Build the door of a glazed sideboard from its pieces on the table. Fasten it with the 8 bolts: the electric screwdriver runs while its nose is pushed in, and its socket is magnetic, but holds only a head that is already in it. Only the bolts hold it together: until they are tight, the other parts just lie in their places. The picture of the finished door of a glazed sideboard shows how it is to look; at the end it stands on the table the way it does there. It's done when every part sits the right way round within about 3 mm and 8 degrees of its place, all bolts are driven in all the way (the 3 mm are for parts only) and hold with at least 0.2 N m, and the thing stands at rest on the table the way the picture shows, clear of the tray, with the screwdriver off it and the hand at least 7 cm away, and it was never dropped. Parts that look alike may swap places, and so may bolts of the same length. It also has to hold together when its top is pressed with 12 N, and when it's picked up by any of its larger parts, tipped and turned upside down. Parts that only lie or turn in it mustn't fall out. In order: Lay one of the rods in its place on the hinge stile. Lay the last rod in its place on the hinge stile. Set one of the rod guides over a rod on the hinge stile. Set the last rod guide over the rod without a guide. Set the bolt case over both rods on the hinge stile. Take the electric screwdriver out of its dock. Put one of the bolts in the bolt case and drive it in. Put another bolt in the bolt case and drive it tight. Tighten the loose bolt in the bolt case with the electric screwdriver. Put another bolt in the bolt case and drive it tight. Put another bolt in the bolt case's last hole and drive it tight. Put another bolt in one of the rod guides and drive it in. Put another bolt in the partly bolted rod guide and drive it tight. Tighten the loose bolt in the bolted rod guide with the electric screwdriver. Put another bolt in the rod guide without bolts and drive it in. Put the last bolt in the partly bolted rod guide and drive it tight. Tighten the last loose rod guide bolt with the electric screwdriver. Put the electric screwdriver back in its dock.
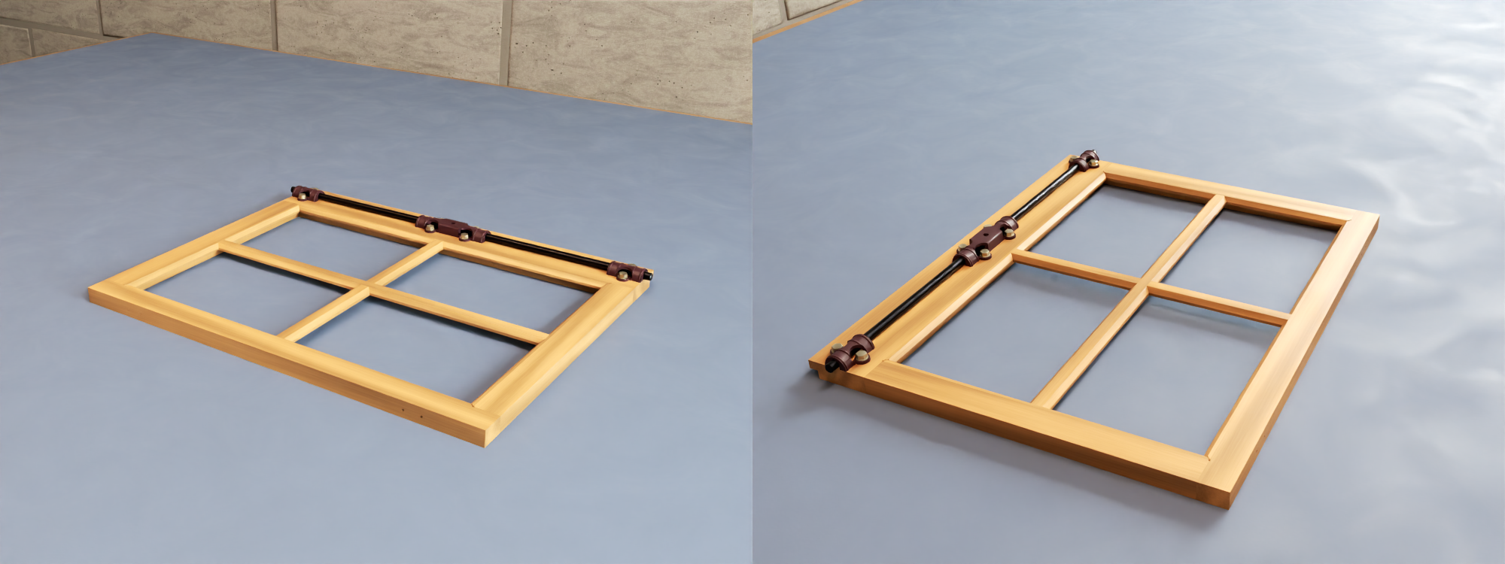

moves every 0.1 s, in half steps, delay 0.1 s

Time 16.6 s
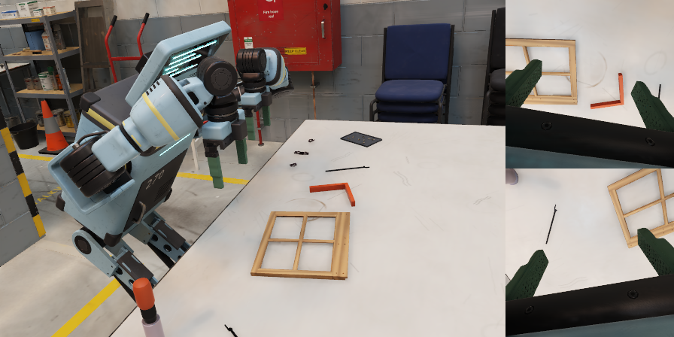C525 R475606475501600500540500592110e408586459 L490622579500600501540499592110e508602645

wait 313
R500498500 L500498500
R500486500 L500488500
R498470501e497472503 L498472501e496472501
R498456501499500498500e493454504 L498456501499500498500e493454504
R498446501e495444504 L498446501e493444504
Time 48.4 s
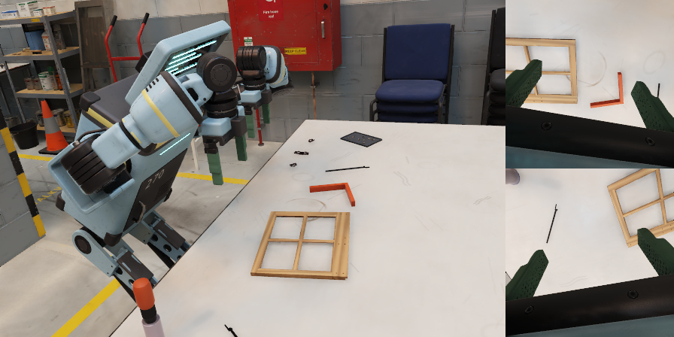C525 R475601475501600500540500592110e408580460 L490617579500600501540499592110e507596645

R498444501e497442505 L500444500e493442504
R500440500e497436505 L500440500e491436505
R500438500e499434502 L500438500e491436505
R501442502e500438500 L500442500e492442502
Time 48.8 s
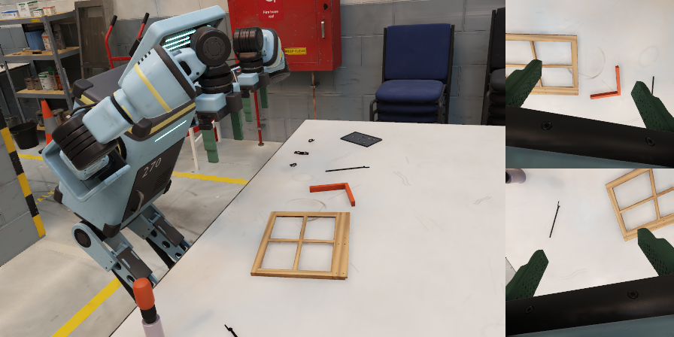C525 R475588475501600500540499592110e407567463 L490604579501600501540499592110e505582646

R502452499e499446496 L500452500e495452504
R502466499e500460494 L502466499e497464503
R504482499e504476491 L504482499
R503500497501500502500 L502498499501500502500e500496500
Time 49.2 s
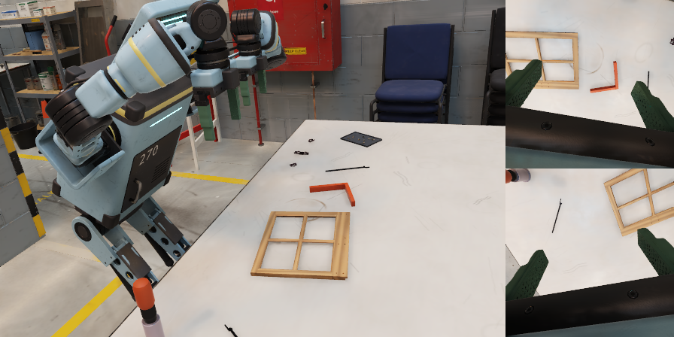C525 R475578476502600500540499592110e407558463 L490594579501600500540499592110e503573647

Re502498493
Le501506498
Re497490497
Le503508497
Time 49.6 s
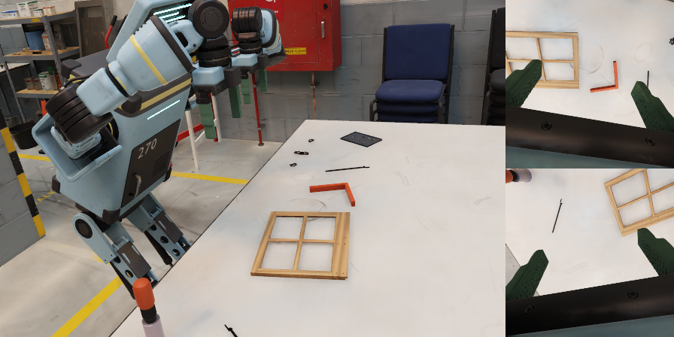C525 R475579475501600500540499592110e408559463 L490595579500600501540499592110e504574647

hold
hold
hold
hold
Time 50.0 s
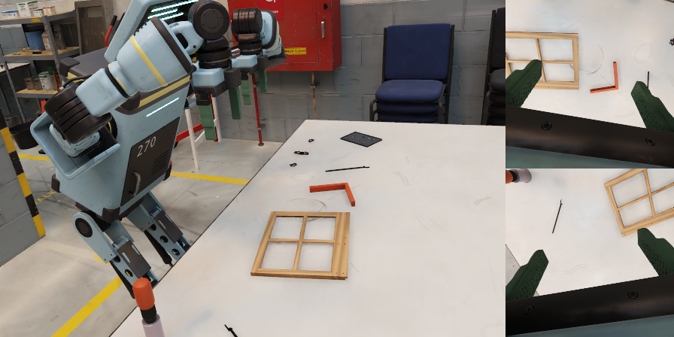C525 R476579475501600500540499592110e407558463 L490595579500600501540499592110e504574646

hold
hold
hold
hold
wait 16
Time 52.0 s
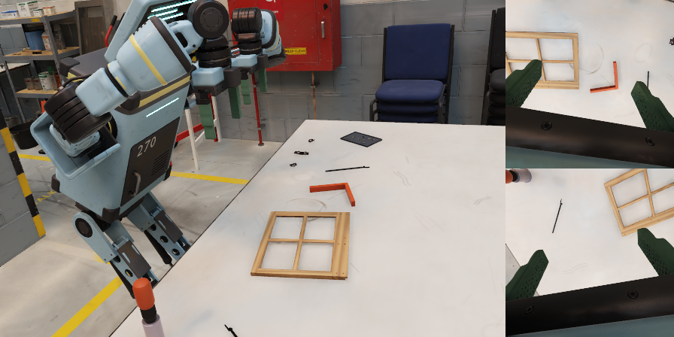C525 R475578475501600500540499592110e407558463 L490594579500600501540499592110e504574646

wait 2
L500500500500500500460
L505508505500494500460e499494513
L514516513500488500460e496488530
L527534524500478500461e493482552
Re504506501 L543552534500466500500e489482567
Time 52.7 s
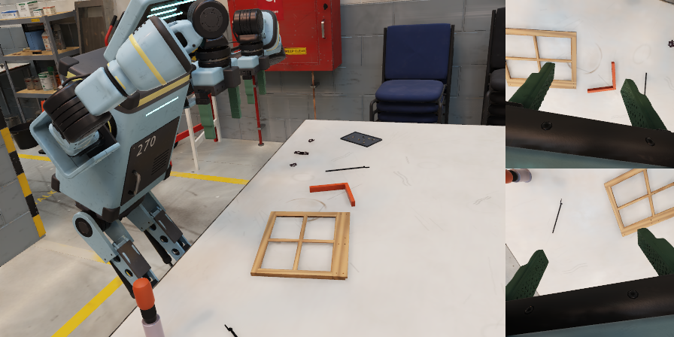C525 R475578475501600500540499592110e407557463 L492597581500600501534499594067e503572653

L552566540500456500500e487486572
L555572543500452500500e490506563
L556570545498452499500
L554582547500452500500
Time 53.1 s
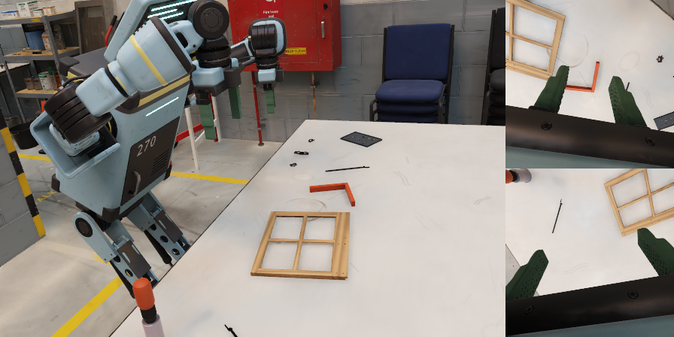C525 R475578475501600500540499592110e407558463 L504612590500600501500499600050e501573667

L555576549500452500500
L553570550500452500500
L552572552500452500500e489530542
L554574552499452498500
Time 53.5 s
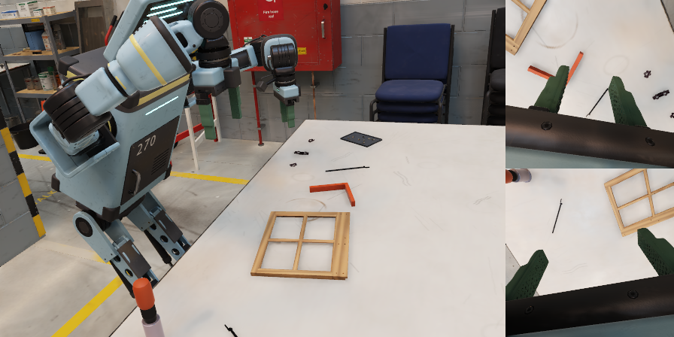C525 R475578475501600500540499592110e407558463 L516629601499600501464499593050e499581677

L556576551499452498500
L557576549500452500500
L557576549500452500500
L557574549499452498500
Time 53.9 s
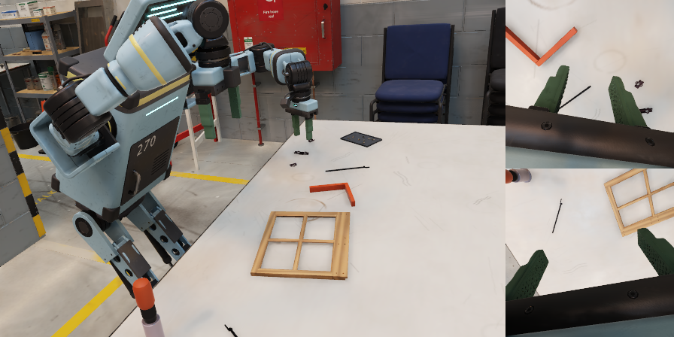C525 R475578475501600500540499592110e407558463 L528646612499600500432499573050e497589683

L554572547501452498500
L554572547502452499500
L559572548500452500500
L561572548499452498500
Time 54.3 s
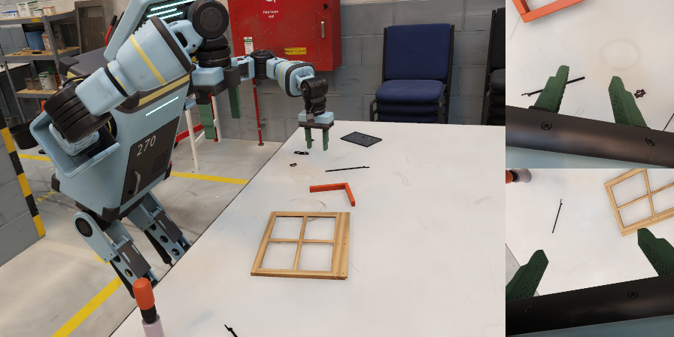C525 R475578475501600500540499592110e407558463 L540662623499600501410499543050e496596684

L556568545499456498500
L549562541500460500500
L541550534500466500500
L532538524499474498500
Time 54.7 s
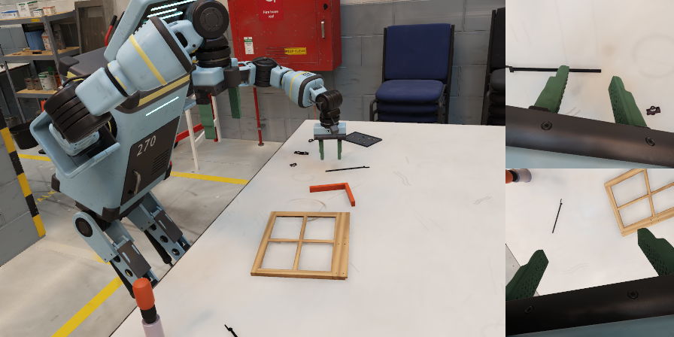C525 R475578475501600500540499592110e407558463 L552677633499600501401499511050e497602682

L519526517499482498500
L511516511501490498500
L505508505502494499500
L502502501500498500500
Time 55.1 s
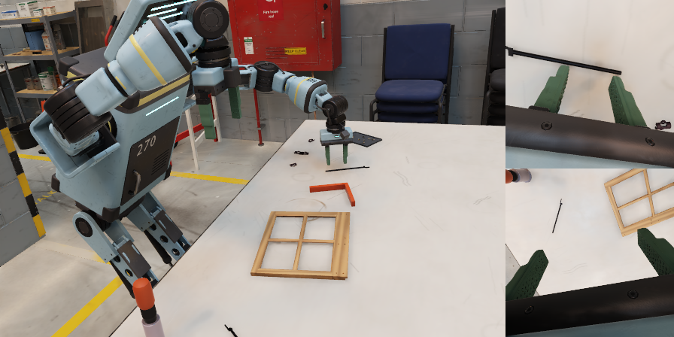C525 R475578475501600500540499592110e407558463 L556682637500600501400500499050e497604680

hold
hold
hold
hold
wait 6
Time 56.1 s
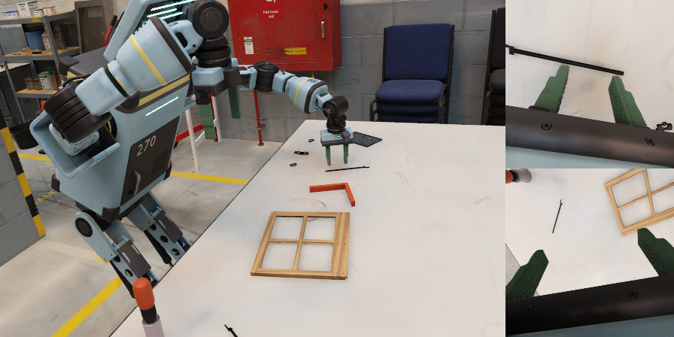C525 R475578475501600500540499592110e407558463 L556682637499600501400499499050e497604680

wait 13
L502504499
L502508499
L502510499
L502510501
L501510502
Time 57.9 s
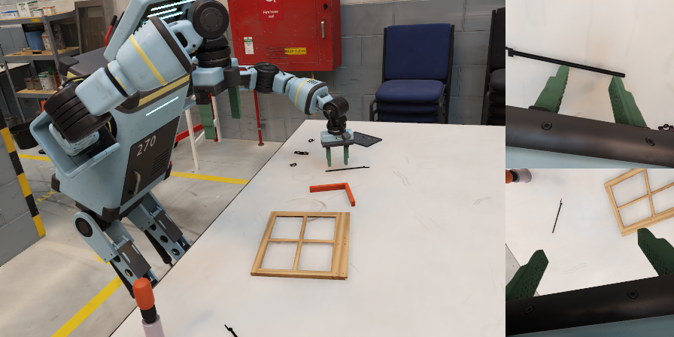C525 R475578475501600500540499592110e407558463 L557684637499600501400499499050e498605679

L500510500
L499508498
L499508498
L500506500
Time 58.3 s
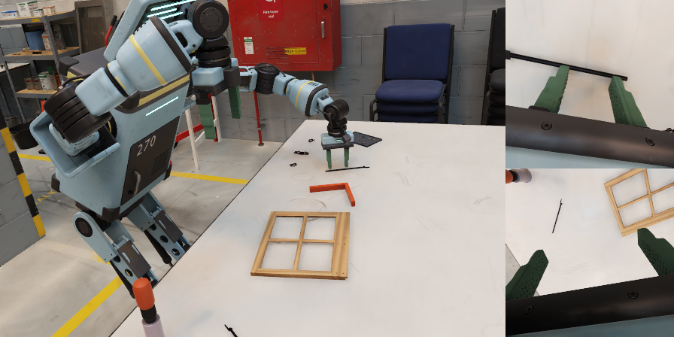C525 R475578475501600500540499592110e407558463 L557686637499600501400499499050e498606679

L500504500
L500504500
L499504498
L499504498
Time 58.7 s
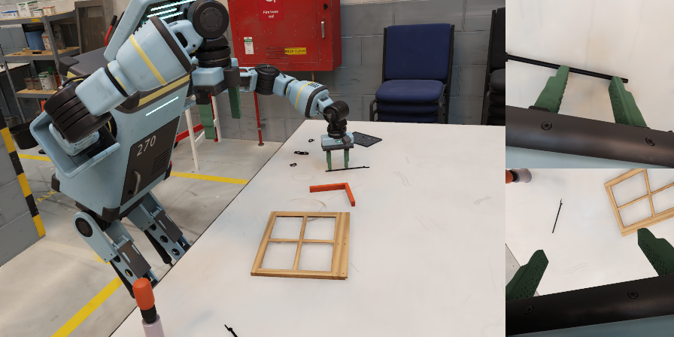C525 R475578475501600500540499592110e407558463 L557687637499600501400499499050e498606678

L500504500
L500506500
L500500500
hold
hold
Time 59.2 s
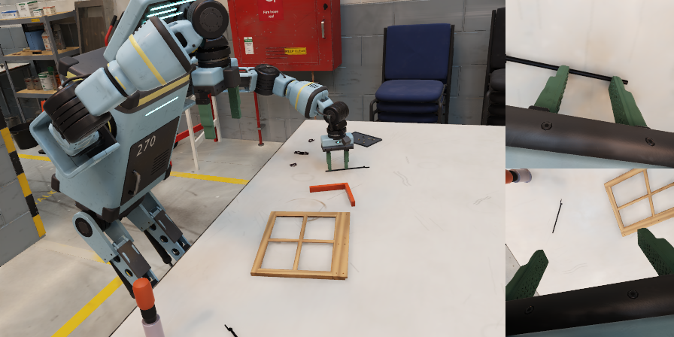C525 R475578475501600500540499592110e407558463 L557687636500600501400500499050e498606678

hold
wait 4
L499502496
L500504494
L500504492
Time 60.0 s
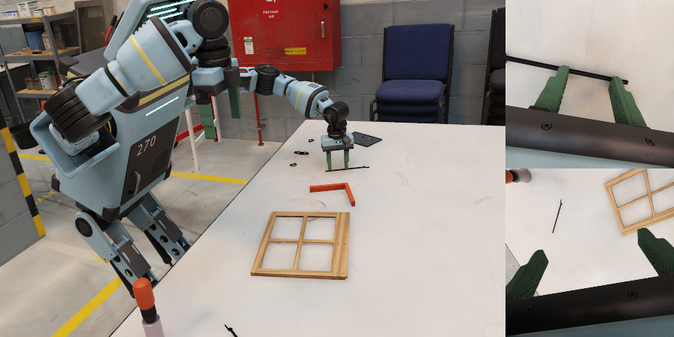C525 R475578475501600500540499592110e407558463 L557687636500600501400500498050e498606678

L500506492
L500506492
L500504494
L499504496
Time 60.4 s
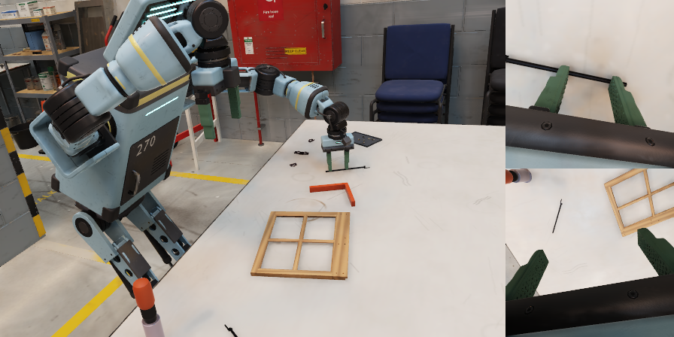C525 R475578475501600500540499592110e407558463 L557687634500600501400500499050e498606677

L500504494
L500504492
L500504494
L501504496
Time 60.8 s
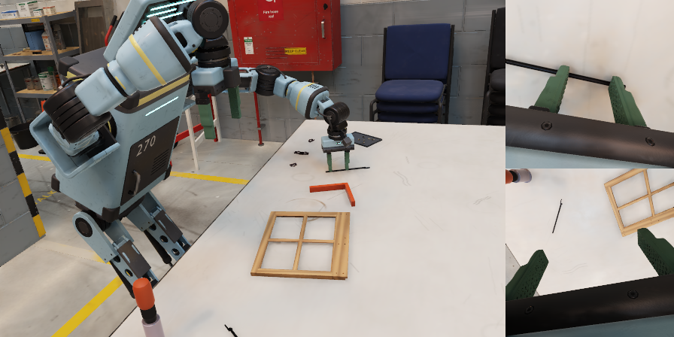C525 R475578475501600500540499592110e407558463 L557687633500600501400500499050e499607676

L499502496
L499502498
hold
hold
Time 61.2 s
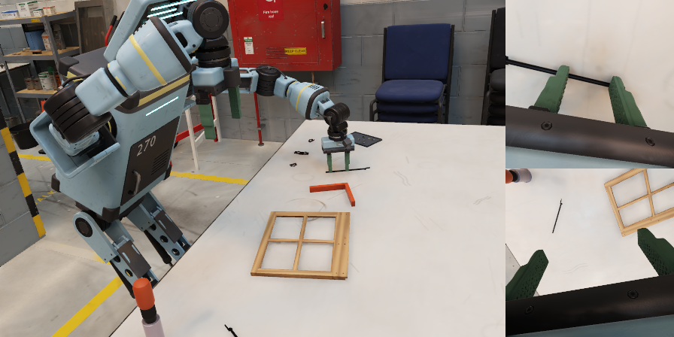C525 R475578475501600500540499592110e407558463 L557687632500600501400500499050e499607676

hold
Le491528505
hold
L499502504500498500500
L501498502
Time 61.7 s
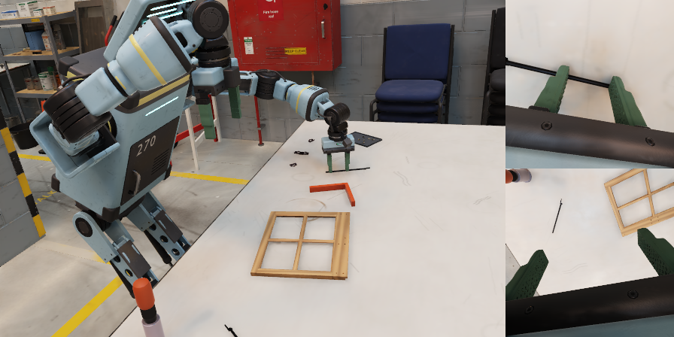C525 R475578475501600500540499592110e407558463 L557687632500600501400500499050e498610676

L501490502500498500500
L504478501500490500466
L509470504500472500500
L514468505500454500500
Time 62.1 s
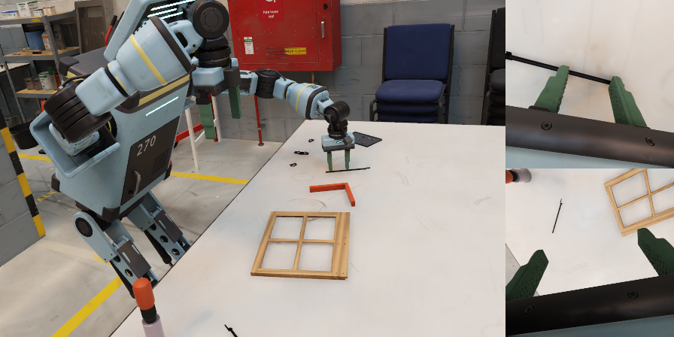C525 R475578475501600500540499592110e407558463 L557684632500600501400500492039e498609677

L518476503500442500500
L519486501500436500500
L519496501500436500500
L519498501500436500500
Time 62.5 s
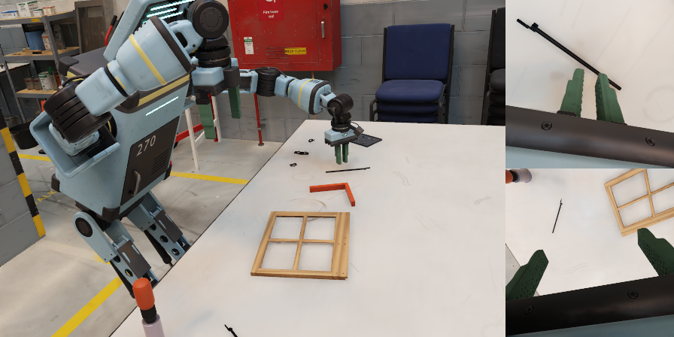C525 R475578475501600500540499592110e407558463 L561679633500600500414500449016e499608674

L519500503500436500500
L519502503500438500500
L518504503500438500500
L515504502500438500500
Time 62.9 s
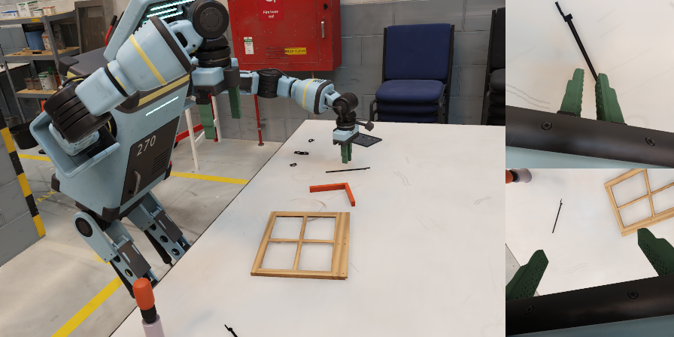C525 R475578475501600500540499592110e407558463 L565680634499600500448500415016e500609670

L515508500499442498500
L513514501501450498500
L513518501500460500500
L510516499500468500500
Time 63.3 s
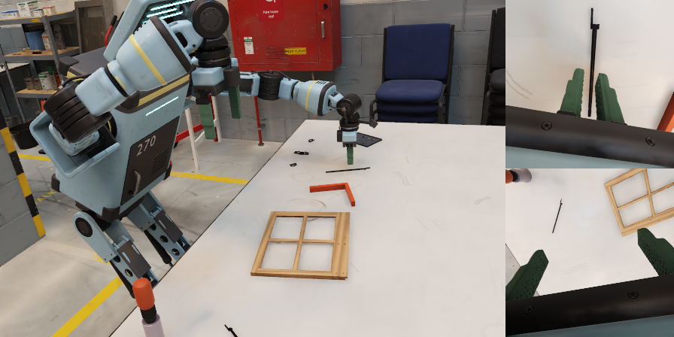C525 R475578475501600500540499592110e407558463 L568682634500600500487500401016e501610666

L506512500500478500500
L502506501500488500500
hold
hold
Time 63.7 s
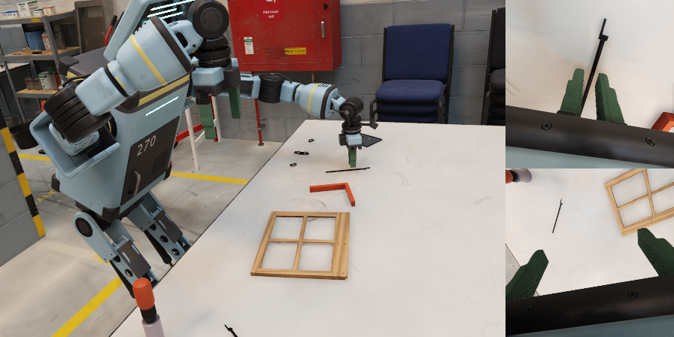C525 R475578475501600500540499592110e407558463 L570684634500600500502500400016e501611664

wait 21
L500502500
L499504498
L499506496500504500500
L499508496
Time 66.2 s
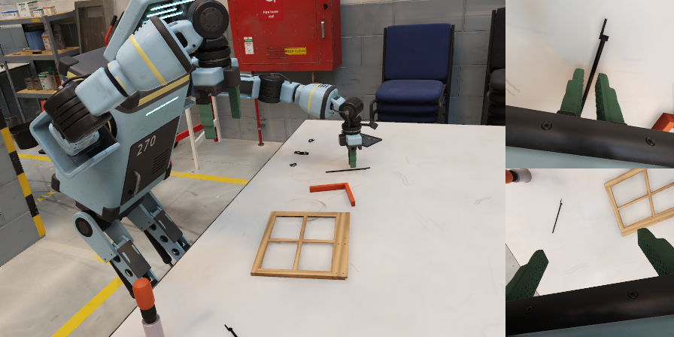C525 R475578475501600500540499592110e407558463 L569685634500600500501500400016e501612664

L499508498500504500500
L499508498500504500500
L499510498
L499510498
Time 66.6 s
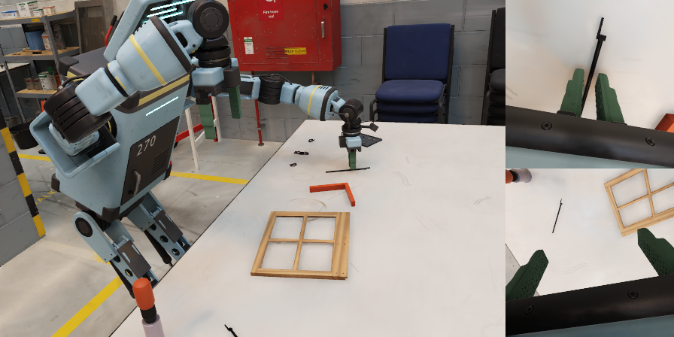C525 R475578475501600500540499592110e407558463 L569686633500600500498500400016e501613663

L500510500
L500508500
hold
L502502499
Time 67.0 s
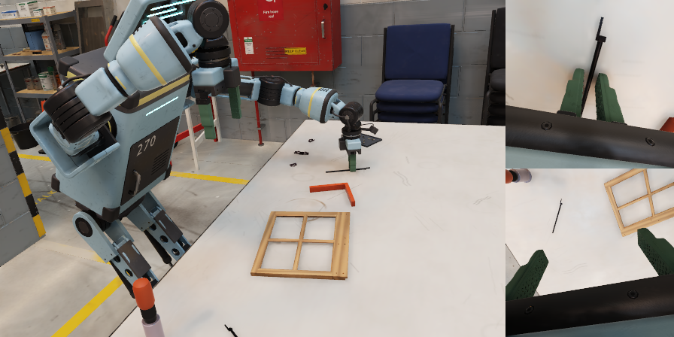C525 R475578475501600500540499592110e407558463 L569688633500600500498500400016e501613663

L502504499
hold
L500500500
hold
hold
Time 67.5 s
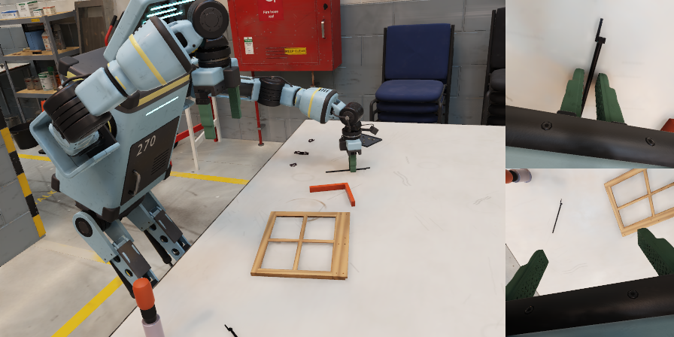C525 R475578475501600500540499592110e407558463 L569689633500600500498500400016e501613662

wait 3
L499500498500500500495
hold
L500500500500500500496
L500500500500500500497
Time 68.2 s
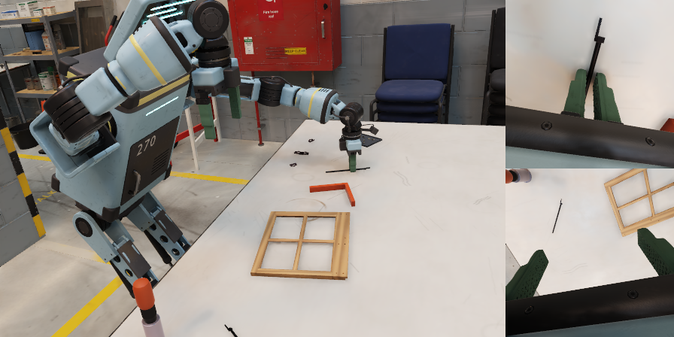C525 R475578475501600500540499592110e407558463 L569689633500600500498500400010e501613662

hold
L500500500500500500497
hold
hold
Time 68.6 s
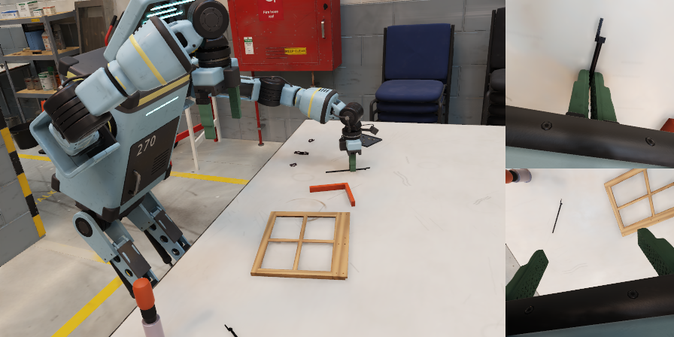C525 R475578475501600500540499592110e407558463 L569689633500600500498500400004e501613662

L500500500500500500505
L500496500
L501490502
L502484501
L502482501
L500484500
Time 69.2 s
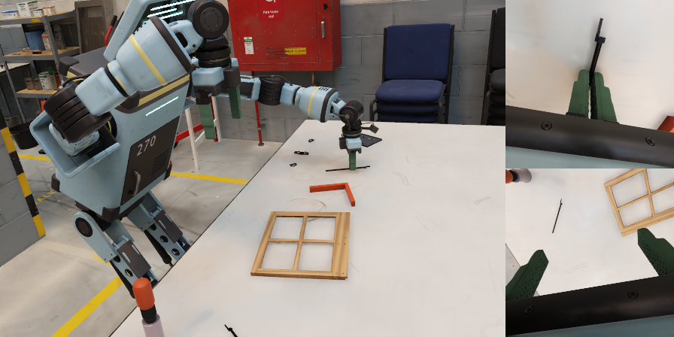C525 R475578475501600500540499592110e407558463 L570686633500600500498500400005e501612663

L498488499
hold
hold
hold
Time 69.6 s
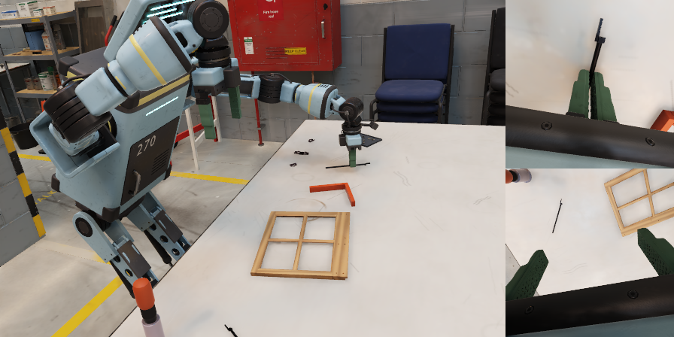C525 R475578475501600500540499592110e407558463 L569684633500600500498500400005e501611664

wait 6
L500494500
L500486500
L500478500
L500472500
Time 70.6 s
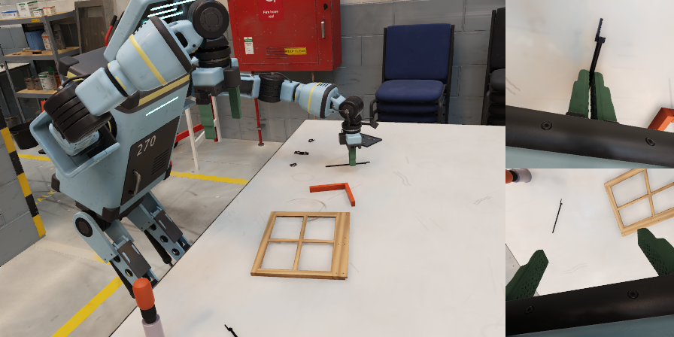C525 R475578475501600500540499592110e407558463 L569681633500600500498500400005e501610665

L501474502
L501484502
L500492500
hold
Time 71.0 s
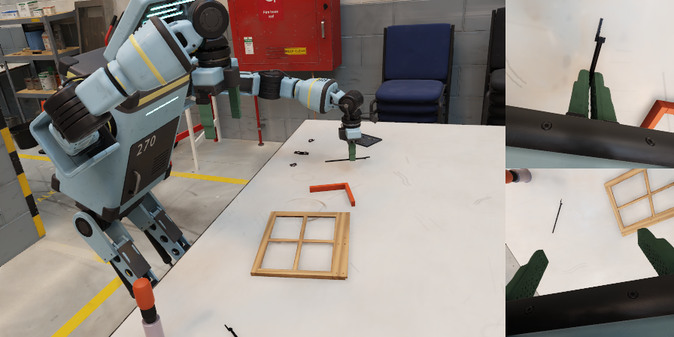C525 R475578475501600500540499592110e407558463 L569677633500600500498500400005e501608666

hold
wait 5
B505501500
B516502500
B529504499
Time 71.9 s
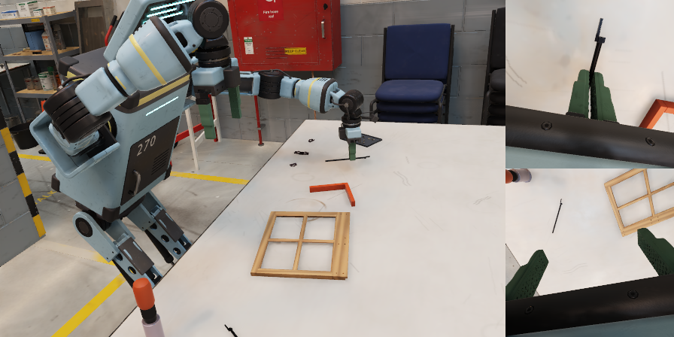C525 R476578475501600500540499592110e410558462 L570677633500600500498500400005e504608666

B541506499
B551507499
B557508499
B559508499
